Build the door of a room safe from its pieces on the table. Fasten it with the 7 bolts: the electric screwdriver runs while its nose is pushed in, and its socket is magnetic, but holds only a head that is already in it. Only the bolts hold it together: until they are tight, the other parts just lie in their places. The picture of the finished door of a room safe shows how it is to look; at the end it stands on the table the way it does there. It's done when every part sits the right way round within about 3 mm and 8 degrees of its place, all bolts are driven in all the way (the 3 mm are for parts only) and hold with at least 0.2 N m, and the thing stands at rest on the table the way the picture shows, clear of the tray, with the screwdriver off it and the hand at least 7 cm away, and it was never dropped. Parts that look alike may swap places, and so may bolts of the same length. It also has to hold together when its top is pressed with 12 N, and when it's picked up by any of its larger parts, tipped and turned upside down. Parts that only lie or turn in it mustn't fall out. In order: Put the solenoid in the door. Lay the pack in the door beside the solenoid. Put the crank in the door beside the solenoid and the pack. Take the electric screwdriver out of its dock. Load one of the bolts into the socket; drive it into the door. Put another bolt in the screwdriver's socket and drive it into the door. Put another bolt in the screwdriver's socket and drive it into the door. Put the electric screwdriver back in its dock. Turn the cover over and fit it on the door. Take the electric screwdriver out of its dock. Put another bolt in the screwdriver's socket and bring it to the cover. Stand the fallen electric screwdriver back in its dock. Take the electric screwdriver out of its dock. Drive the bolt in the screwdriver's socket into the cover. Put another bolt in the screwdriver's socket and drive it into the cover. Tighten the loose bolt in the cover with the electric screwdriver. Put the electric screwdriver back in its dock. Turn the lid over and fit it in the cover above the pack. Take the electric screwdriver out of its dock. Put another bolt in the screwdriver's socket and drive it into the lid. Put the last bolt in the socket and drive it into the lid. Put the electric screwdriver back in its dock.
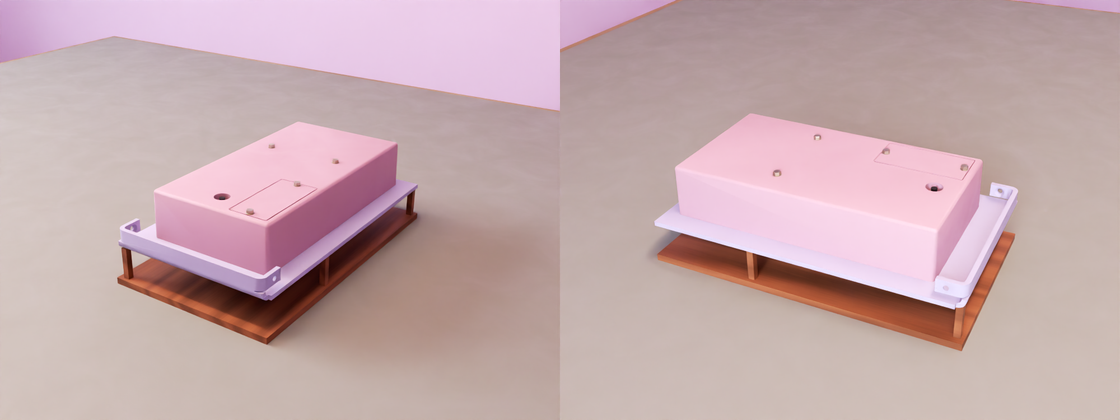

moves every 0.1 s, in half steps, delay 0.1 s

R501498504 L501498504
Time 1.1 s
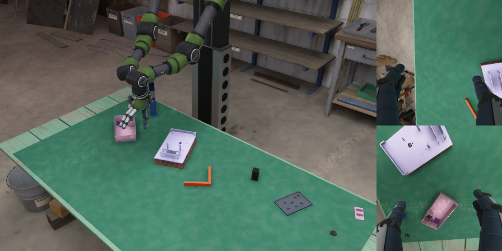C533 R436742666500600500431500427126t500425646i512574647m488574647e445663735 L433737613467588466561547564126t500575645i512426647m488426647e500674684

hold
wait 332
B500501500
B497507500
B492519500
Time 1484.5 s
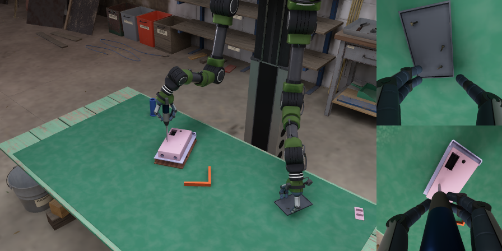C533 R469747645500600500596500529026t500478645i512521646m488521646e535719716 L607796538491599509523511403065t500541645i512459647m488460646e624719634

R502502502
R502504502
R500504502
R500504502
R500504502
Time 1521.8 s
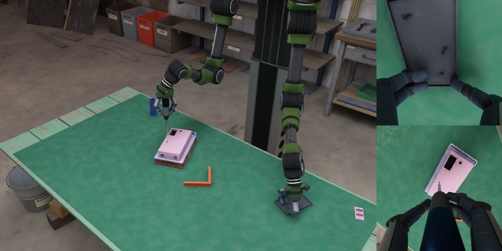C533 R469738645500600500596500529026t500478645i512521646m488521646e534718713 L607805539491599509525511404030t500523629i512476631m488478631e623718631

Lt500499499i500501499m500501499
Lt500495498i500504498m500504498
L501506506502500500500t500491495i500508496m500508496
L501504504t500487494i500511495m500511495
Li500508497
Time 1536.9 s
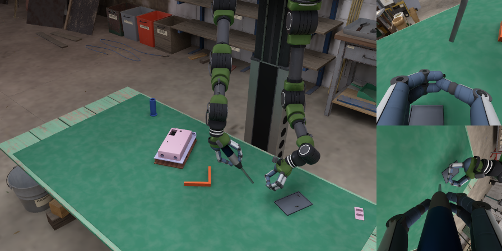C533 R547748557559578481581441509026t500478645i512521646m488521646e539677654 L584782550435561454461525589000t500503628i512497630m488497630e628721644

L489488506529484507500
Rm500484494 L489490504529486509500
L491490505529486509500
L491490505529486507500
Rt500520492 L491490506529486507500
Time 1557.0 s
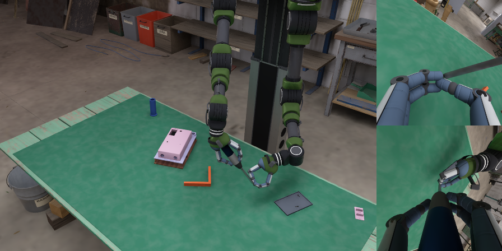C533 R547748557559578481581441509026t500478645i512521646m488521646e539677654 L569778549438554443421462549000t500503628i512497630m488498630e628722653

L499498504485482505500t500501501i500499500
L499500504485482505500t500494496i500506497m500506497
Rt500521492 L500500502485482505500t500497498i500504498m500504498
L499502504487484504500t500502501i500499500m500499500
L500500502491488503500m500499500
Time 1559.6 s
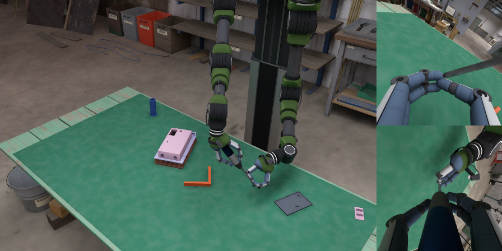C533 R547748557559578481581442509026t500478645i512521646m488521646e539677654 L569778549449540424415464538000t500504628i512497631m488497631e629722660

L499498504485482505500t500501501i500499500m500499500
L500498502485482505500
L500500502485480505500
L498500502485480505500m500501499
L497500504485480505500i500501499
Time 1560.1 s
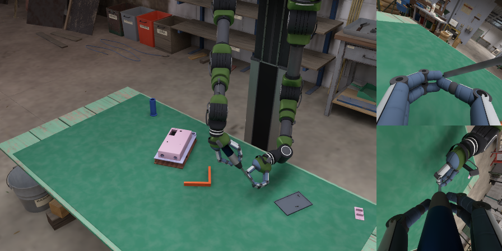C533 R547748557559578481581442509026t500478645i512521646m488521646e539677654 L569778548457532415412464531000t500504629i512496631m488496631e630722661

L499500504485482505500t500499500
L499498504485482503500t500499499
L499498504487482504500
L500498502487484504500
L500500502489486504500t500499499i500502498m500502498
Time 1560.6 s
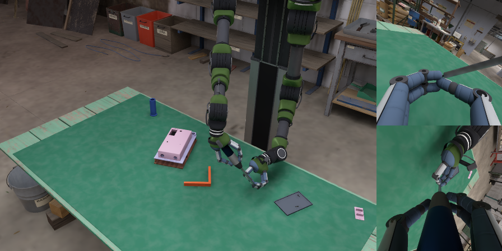C533 R547748557559578481581442509026t500478645i512521646m488521646e539677654 L569778548468522408410464523000t500504628i512496631m488496631e630722661

Lt500498499
L500498502496494501500t500497498i500503498m500503498
Lt500496498
Lm500503498
Li500503498
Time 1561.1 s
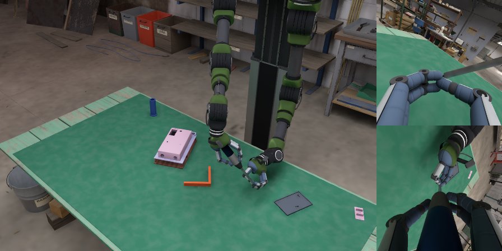C533 R547748557559578481581441509026t500478645i512521646m488521646e539677654 L569778548472518406409463520000t500503628i512497630m488497630e630722660

Lt500497498
hold
hold
Li500504498m500504498
hold
hold
Li500503498m500503498
L502500502
L502502502
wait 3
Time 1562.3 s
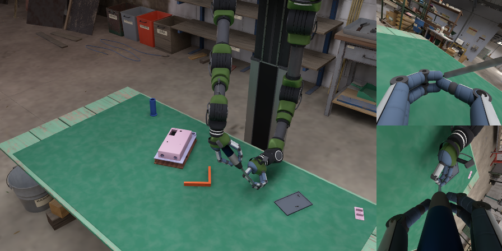C533 R547748557559578481581441509026t500478645i512521646m488521646e539677654 L569779548472518406409464520000t500503628i512497630m488497630e630722659

hold
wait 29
Lt500500499i500499499m500500499
Lt500506501i500494500m500494500
Lt500509502i500491501m500491501
Lt500509502i500492501
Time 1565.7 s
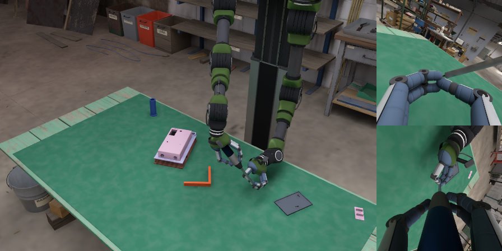C533 R547748557559578481581442509026t500478645i512521646m488521646e539677654 L569779548472518406409464520000t500508629i512492630m488492630e630722659

Lt500505501
Li500498500
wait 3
L501498508
L506500525500502502500
R497492508 L514502545499504504500
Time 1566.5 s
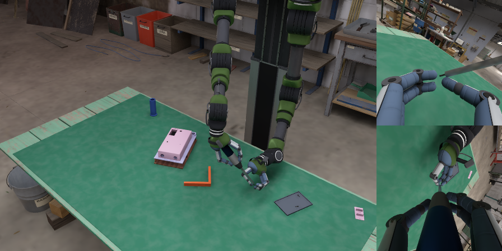C533 R547748557559578481581441509026t500478645i512521646m488521646e539677654 L569779549472518406409463520008t500513630i512488631m488488631e630722660

R485482516500498502500 L539500556500514510500
R470472529501494506500 L563498558501522514500
R451468556500490512500 L584496553507532518500
R435470580501484518500 L594496553512536512500
R423474602502482525500 L595494549517538505500
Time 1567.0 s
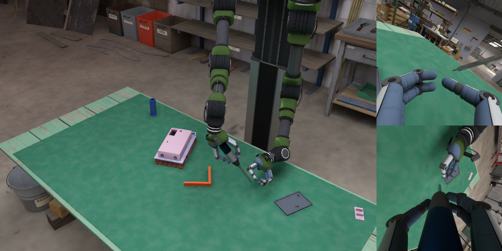C533 R540744563555581483583446512026t500478645i512521646m488521646e537686660 L580778559457517411416455532008t500513630i512488631m488488631e630721668

R417476613501480527500 L593490549523536498500
R418478619503478529500 L590488544528532491500
R419482622503478529500 L586486540533528484500
R419486622503478529500 L581488537536522478500
R419488624503478529500 L575488534539516474500
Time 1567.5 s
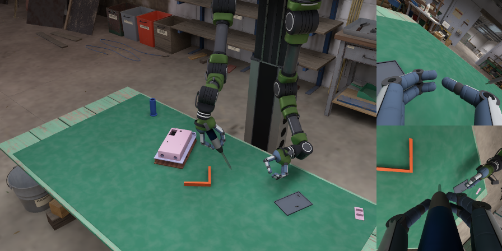C533 R526741583542590490589461522026t500478645i512521646m488521646e536702677 L595777567441532426422452541008t500513630i512488631m488488631e624720672

R417488623503478529500 L571490533539510474500
R419486626503478529500 L569490533539506472500
R419484626503478529500 L566490530539502472500
R421482626503478529500 L560490527542498471500
R419486624505478529500 L557488524542494471500
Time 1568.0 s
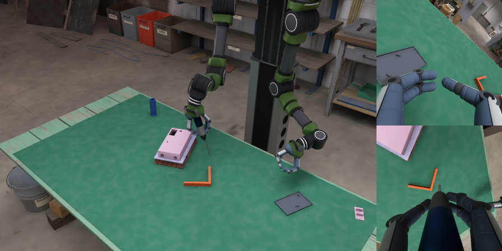C533 R509739606525597496591478535026t500478645i512521646m488521646e536712694 L609776574445560442417457534008t500513630i512488631m488488631e621720674

R419490624505478529500 L553488522542492471500
R419494622503478529500 L551488521539488472500
R422500618503480527500 L549490519539486472500
R432508606502482525500 L547490521539482474500
R444518586502484521500m500485495 L546490518539480474500
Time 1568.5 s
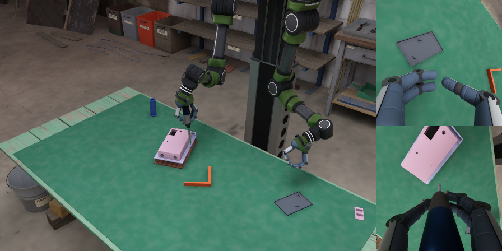C533 R493738630507600500588494548026t500478645i512521646m488521646e538718711 L619775578462583459408466517008t500513630i512488631m488488631e620720674

R464526556501490514500 L541490520537478474500
R481530529 L540492517537478476500
R494522511501498504500 L540494517537476476500
L540494517535474476500
L540494517534472478500
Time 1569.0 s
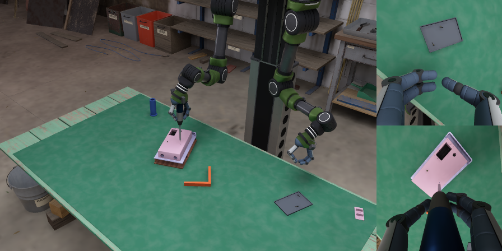C533 R487743639499600501585500552026t500478645i512521646m488521646e540720718 L628774582481596478402480496008t500513630i512488631m488488631e621720674

L540494517532472479500
L534494516528474481500
L528496513523478484500
L521498510519482487500
L515498507514486492500
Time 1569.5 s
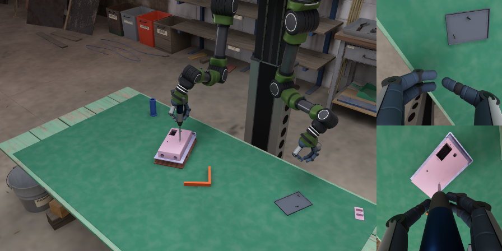C533 R487743639498600501585501553026t500478645i512521646m488521646e540720718 L635773585497600496403496477008t500513630i512488631m488488631e623720672

hold
hold
hold
hold
hold
hold
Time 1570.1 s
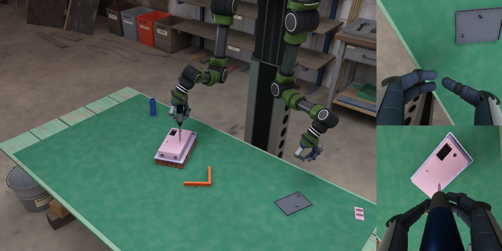C533 R487743639498600501585501553026t500478645i512521646m488521646e540720718 L636773586500600500404500472008t500513630i512488631m488488631e623720671

hold
hold
hold
hold
hold
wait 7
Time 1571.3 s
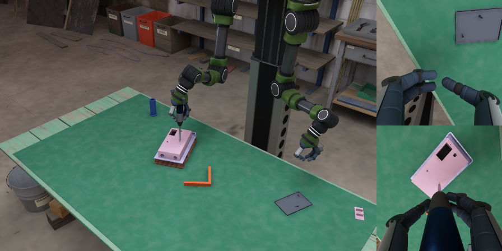C533 R487743639498600501585501553026t500478645i512521646m488521646e540720718 L636773586500600500404500472008t500513630i512488631m488488631e623720671

hold
hold
hold
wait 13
Rm500484495
hold
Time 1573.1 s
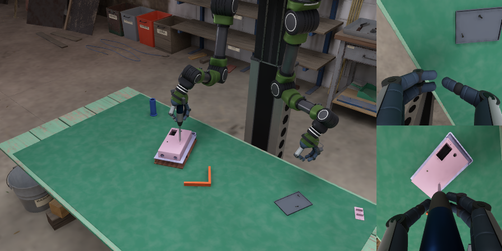C533 R487743639498600501585501553026t500478645i512521646m488521646e540720718 L636773586500600500404500472008t500513630i512488631m488488631e623720671

hold
hold
hold
hold
hold
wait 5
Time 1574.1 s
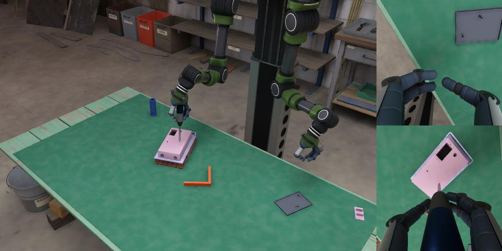C533 R487743639498600501585501553026t500478645i512521646m488521646e540720718 L636773586500600500404500472008t500513630i512488631m488488631e623720671

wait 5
Rm500484494
Rt500520492
hold
hold
hold
hold
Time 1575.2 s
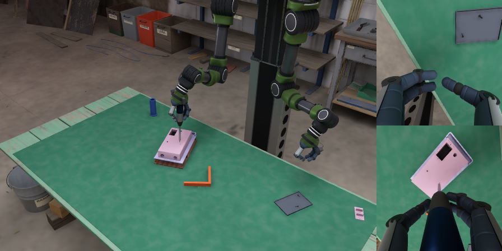C533 R487743639498600501585501553026t500478645i512521646m488521646e540720718 L636773586500600500404500472008t500513630i512488631m488488631e623720671

hold
hold
hold
hold
hold
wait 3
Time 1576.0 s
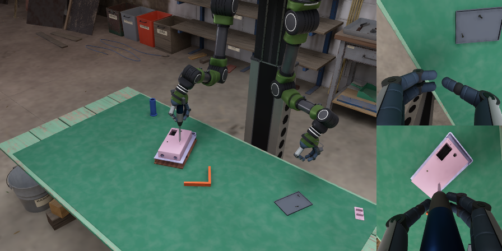C533 R487743639498600501585501553026t500478645i512521646m488521646e540720718 L636773586500600500404500472008t500513630i512488631m488488631e623720671

hold
hold
hold
hold
hold
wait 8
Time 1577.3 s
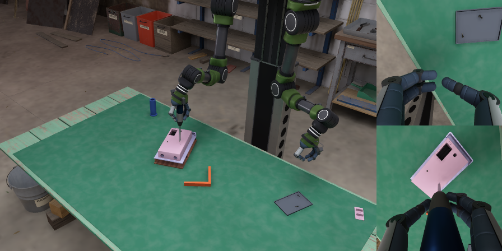C533 R487743639498600501585501553026t500478645i512521646m488521646e540720718 L636773586500600500404500472008t500513630i512488631m488488631e623720671

hold
hold
hold
hold
hold
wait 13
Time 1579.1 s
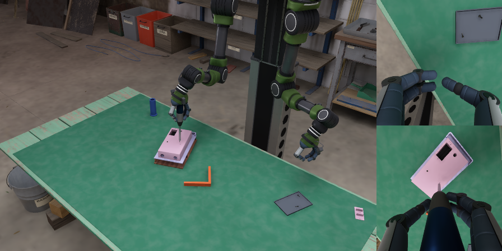C533 R487743639498600501585501553026t500478645i512521646m488521646e540720718 L636773586500600500404500472008t500513630i512488631m488488631e623720671

hold
hold
hold
Rm500483494
hold
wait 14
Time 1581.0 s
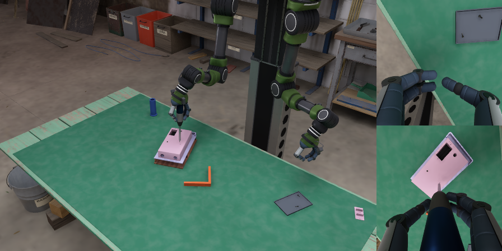C533 R487743639498600501585501553026t500478645i512521646m488521646e540720718 L636773586500600500404500472008t500513630i512488631m488488631e623720671

hold
hold
hold
hold
hold
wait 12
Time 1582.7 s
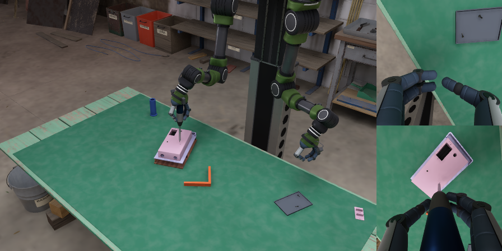C533 R487743639498600501585501553026t500478645i512521646m488521646e540720718 L636773586500600500404500472008t500513630i512488631m488488631e623720671

hold
hold
hold
hold
hold
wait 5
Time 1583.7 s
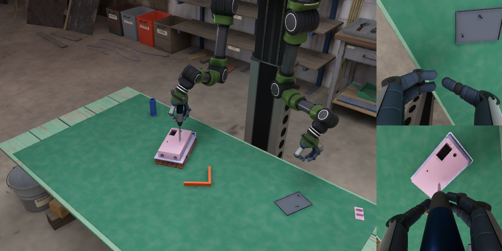C533 R487743639498600501585501553026t500478645i512521646m488521646e540720718 L636773586500600500404500472008t500513630i512488631m488488631e623720671

hold
hold
hold
hold
hold
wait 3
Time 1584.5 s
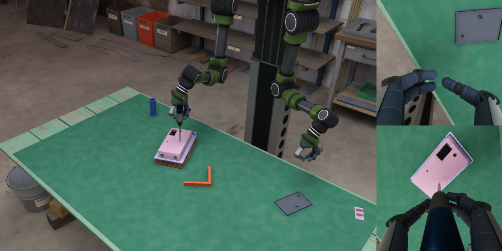C533 R487743639498600501585501553026t500478645i512521646m488521646e540720718 L636773586500600500404500472008t500513630i512488631m488488631e623720671

Rm500483493
hold
hold
hold
Rm500483494
hold
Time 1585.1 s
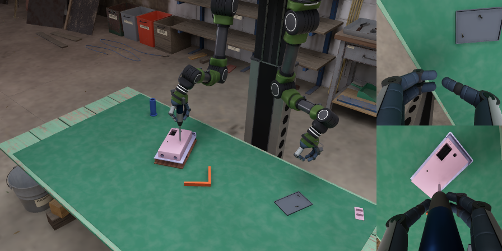C533 R487743639498600501585501553026t500478645i512521646m488521646e540720718 L636773586500600500404500472008t500513630i512488631m488488631e623720671

hold
hold
hold
hold
hold
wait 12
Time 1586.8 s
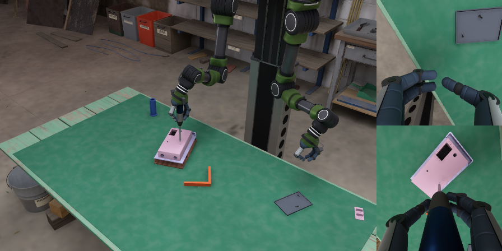C533 R487743639498600501585501553026t500478645i512521646m488521646e540720718 L636773586500600500404500472008t500513630i512488631m488488631e623720671

hold
hold
hold
hold
hold
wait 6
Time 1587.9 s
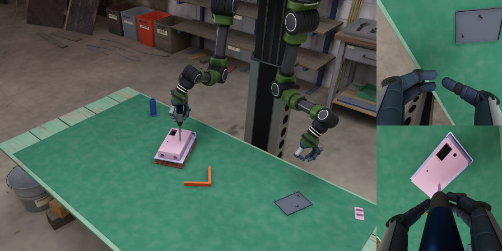C533 R487743639498600501585501553026t500478645i512521646m488521646e540720718 L636773586500600500404500472008t500513630i512488631m488488631e623720671

hold
hold
hold
hold
hold
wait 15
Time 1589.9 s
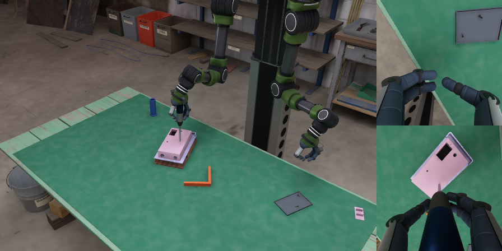C533 R487743639498600501585501553026t500478645i512521646m488521646e540720718 L636773586500600500404500472008t500513630i512488631m488488631e623720671

hold
hold
hold
hold
hold
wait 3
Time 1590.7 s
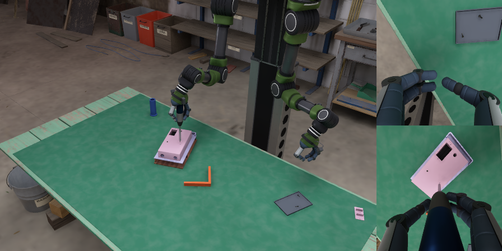C533 R487743639498600501585501553026t500478645i512521646m488521646e540720718 L636773586500600500404500472008t500513630i512488631m488488631e623720671

hold
hold
hold
hold
hold
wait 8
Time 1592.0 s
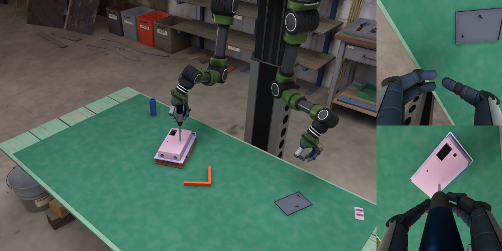C533 R487743639498600501585501553026t500478645i512521646m488521646e540720718 L636773586500600500404500472008t500513630i512488631m488488631e623720671

hold
hold
hold
hold
hold
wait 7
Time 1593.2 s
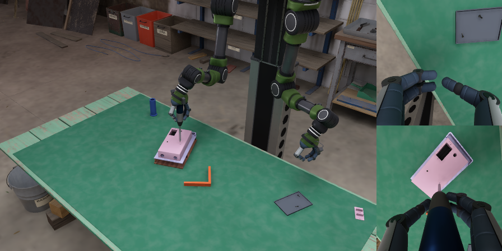C533 R487743639498600501585501553026t500478645i512521646m488521646e540720718 L636773586500600500404500472008t500513630i512488631m488488631e623720671

hold
hold
hold
hold
hold
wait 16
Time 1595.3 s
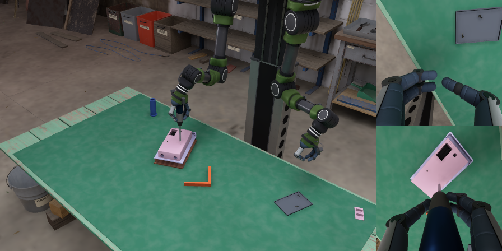C533 R487743639498600501585501553026t500478645i512521646m488521646e540720718 L636773586500600500404500472008t500513630i512488631m488488631e623720671

hold
hold
hold
hold
hold
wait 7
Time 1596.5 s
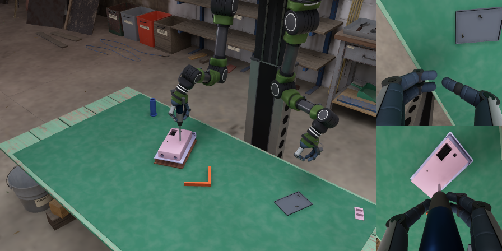C533 R487743639498600501585501553026t500478645i512521646m488521646e540720718 L636773586500600500404500472008t500513630i512488631m488488631e623720671

hold
hold
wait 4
R501500504
R501504506
R501508506
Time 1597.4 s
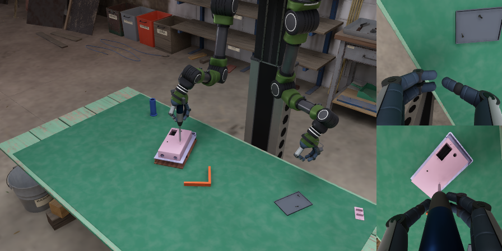C533 R487744639498600501585501553026t500478645i512521646m488521646e541720718 L636773586500600500404500472008t500513630i512488631m488488631e623720671

R499508506
R499508504
R499506504
R501506504
R501504504
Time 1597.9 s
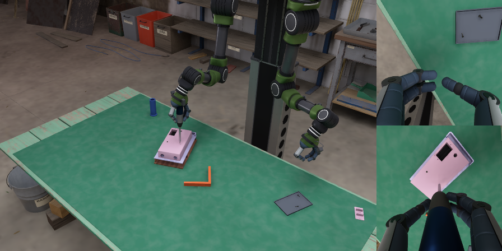C533 R487746639498600501585501553026t500478645i512521646m488521646e541720719 L636773586500600500404500472008t500513630i512488631m488488631e623720671

R502504502
R502504502
hold
R502502502
R500502502
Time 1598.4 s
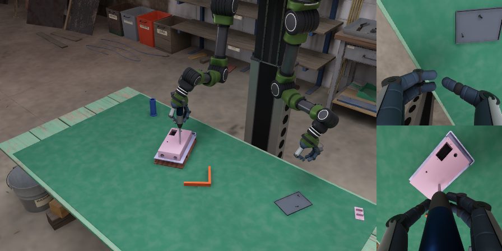C533 R487747639498600501585501553026t500478645i512521646m488521646e541720720 L636773586500600500404500472008t500513630i512488631m488488631e623720671

R500504502
R500506502
R502508502
R502496502
hold
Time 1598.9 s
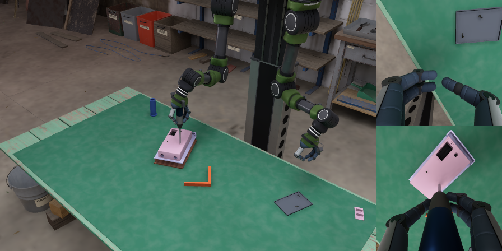C533 R487748639498600501585501553026t500478645i512521646m488521646e541720720 L636773586500600500404500472008t500513630i512488631m488488631e623720671

hold
hold
hold
hold
hold
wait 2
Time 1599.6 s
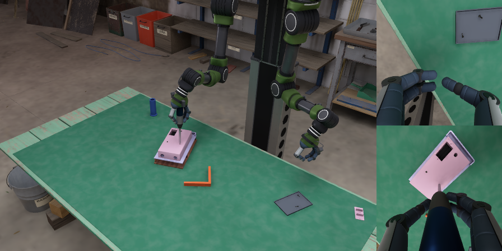C533 R487747639498600501585501553026t500478645i512521646m488521646e541720720 L636773586500600500404500472008t500513630i512488631m488488631e623720671

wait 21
R502496502
R502492502
R502490502
R502490502
hold
hold
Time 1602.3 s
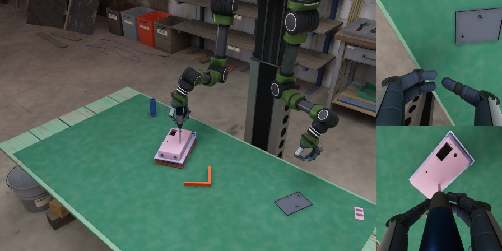C533 R487747639498600501585501553026t500478645i512521646m488521646e541720719 L636773586500600500404500472008t500513630i512488631m488488631e623720671

hold
Rt500520493
hold
R502496502
hold
Rt500520492
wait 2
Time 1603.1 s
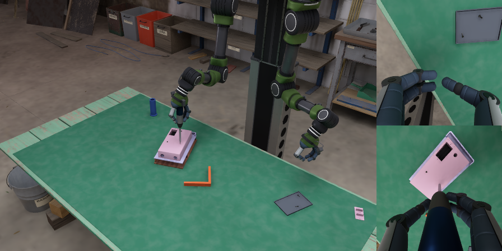C533 R487746639498600501585501553026t500478645i512521646m488521646e541720719 L636773586500600500404500472008t500513630i512488631m488488631e623720671

hold
hold
hold
hold
hold
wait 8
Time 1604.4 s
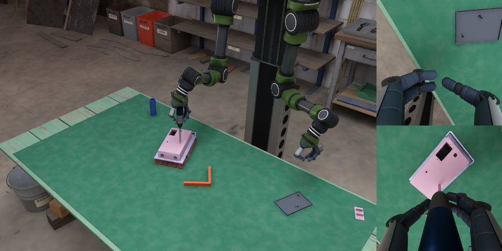C533 R487746639498600501585501553026t500478645i512521646m488521646e541720719 L636773586500600500404500472008t500513630i512488631m488488631e623720671

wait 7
R502496500
R502498500
R502500500
R500502500
R500502502
R500502502
